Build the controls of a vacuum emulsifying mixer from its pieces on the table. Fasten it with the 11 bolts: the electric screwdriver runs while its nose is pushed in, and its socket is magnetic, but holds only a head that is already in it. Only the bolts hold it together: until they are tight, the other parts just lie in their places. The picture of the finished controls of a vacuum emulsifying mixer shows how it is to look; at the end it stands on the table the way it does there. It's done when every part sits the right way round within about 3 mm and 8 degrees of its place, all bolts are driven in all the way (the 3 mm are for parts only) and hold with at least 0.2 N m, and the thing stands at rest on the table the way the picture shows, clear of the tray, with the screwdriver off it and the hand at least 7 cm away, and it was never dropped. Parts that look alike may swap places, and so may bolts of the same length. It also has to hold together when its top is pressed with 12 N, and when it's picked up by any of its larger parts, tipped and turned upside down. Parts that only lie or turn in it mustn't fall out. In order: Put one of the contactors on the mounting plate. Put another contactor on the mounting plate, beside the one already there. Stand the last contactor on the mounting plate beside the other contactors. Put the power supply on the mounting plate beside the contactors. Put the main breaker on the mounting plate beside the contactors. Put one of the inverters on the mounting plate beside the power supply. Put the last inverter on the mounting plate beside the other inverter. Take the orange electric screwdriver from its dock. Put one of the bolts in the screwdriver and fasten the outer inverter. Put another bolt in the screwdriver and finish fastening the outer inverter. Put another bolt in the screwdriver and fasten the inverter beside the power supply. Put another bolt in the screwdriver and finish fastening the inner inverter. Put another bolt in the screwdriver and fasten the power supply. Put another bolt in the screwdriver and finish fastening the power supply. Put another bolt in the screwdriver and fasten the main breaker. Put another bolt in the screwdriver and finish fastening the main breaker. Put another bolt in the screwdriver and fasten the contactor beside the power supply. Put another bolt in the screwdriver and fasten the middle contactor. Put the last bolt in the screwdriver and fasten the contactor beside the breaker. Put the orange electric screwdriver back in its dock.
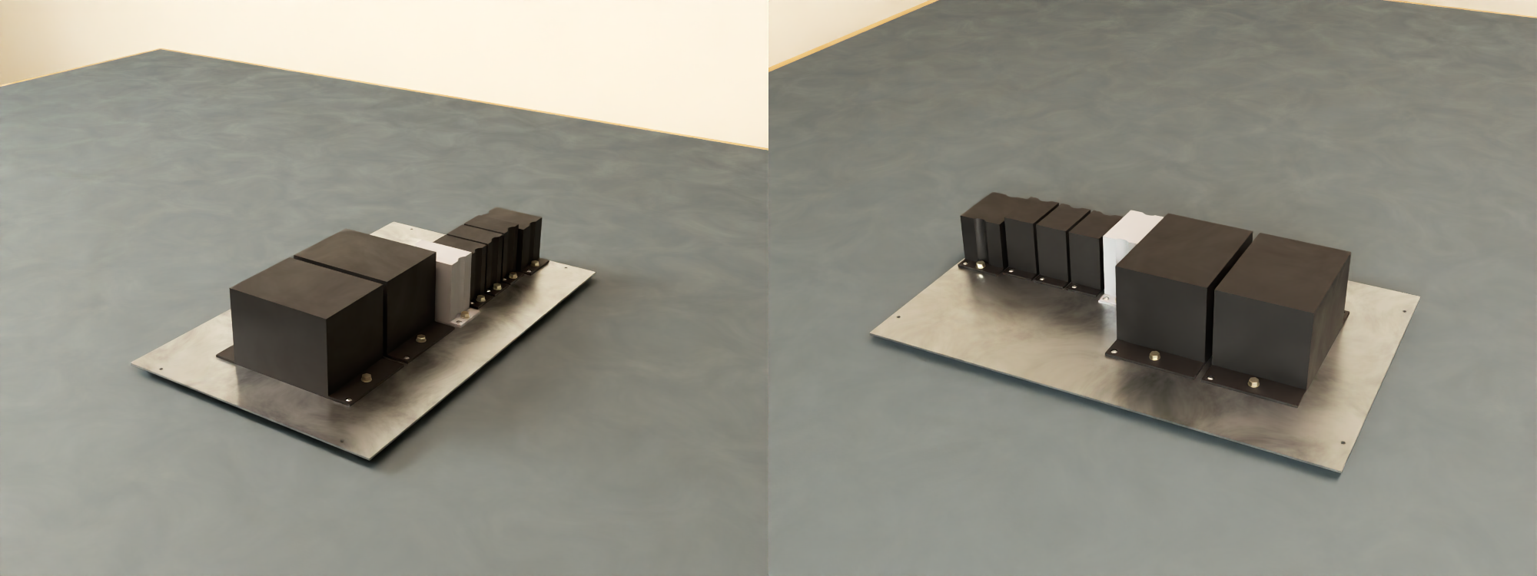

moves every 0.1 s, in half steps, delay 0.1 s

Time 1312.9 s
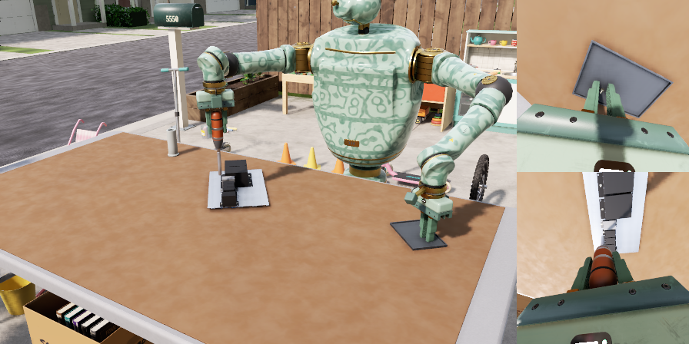C522 R464608612501600498598499522035e468566684 L609662535500600500463500593014e658572575

L520498509
L518498509
L513502506
L505506503
hold
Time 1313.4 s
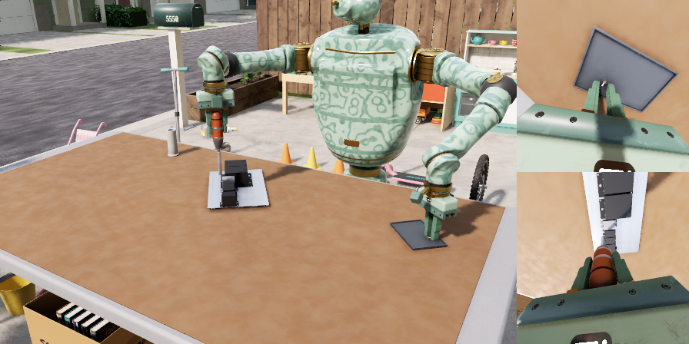C522 R464608612501600498598499522035e468566684 L613662536500600500463500593014e662572576

hold
hold
L502504501500500500486
hold
hold
hold
